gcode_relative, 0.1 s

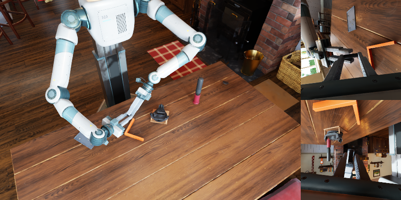R 548 -145 167, -41 85 -32, -91 -39 14, 24. L 542 -127 172, 25 -78 -57, -34 48 -81, 48. Base. Camera 1318 -409 1220, -58 31 -75, 49 87 -2

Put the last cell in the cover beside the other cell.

T1 G91 G1 X1.3 Y-2.9 Z1.0
T2 G91 G1 X0.0 Y0.0 Z0.0 A0.0 B0.0 C0.0 S44.3
